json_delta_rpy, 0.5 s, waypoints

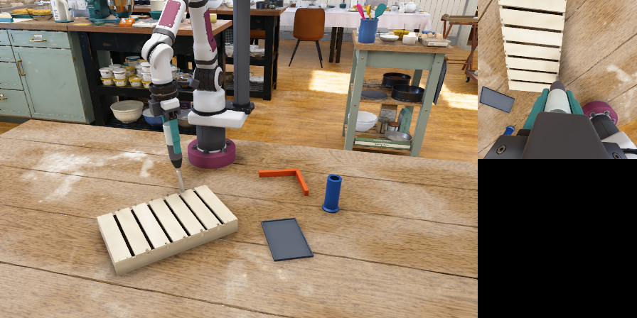R 302 -6 951, -5 6 -100, -72 -69 0, 35. Camera 1113 360 1376, -86 -20 -47, -23 97 0

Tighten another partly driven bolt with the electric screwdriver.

{"arm": {"position": {"x": 22.1, "y": -22.7, "z": -5.9}, "rotation": {"roll": 7.8, "pitch": 7.5, "yaw": 0.2}, "grip": 0.01}}
